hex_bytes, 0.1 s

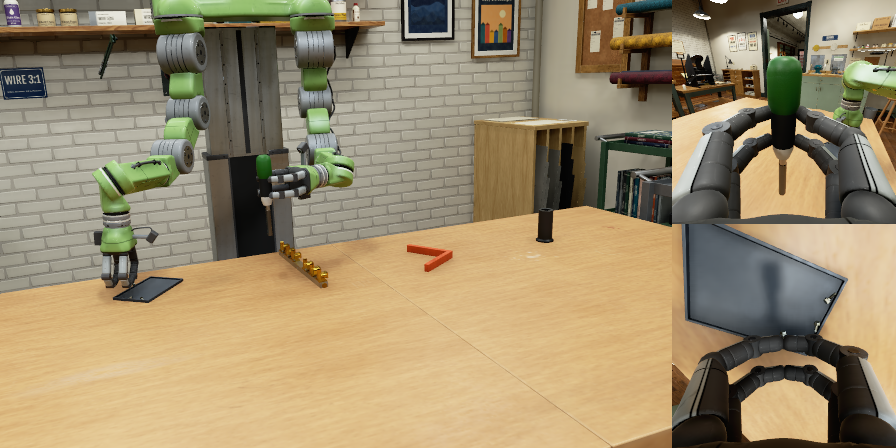R -525 461 1298, -6 100 -1, 6 -1 -100, 0, tips 19 -7 130, 18 6 130, -18 6 130, -18 -6 130. L -171 245 1340, -66 -1 -75, -75 2 66, 21, tips 19 18 145, 18 -19 145, -18 -19 145, -18 18 145. Base. Camera 1242, -1 25 97, 100 5 0

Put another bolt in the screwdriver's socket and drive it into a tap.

8458017C37DC84881FFED800800800800800800800800800800800800800800800800800800F30800800800800800800800800800800800800800800800
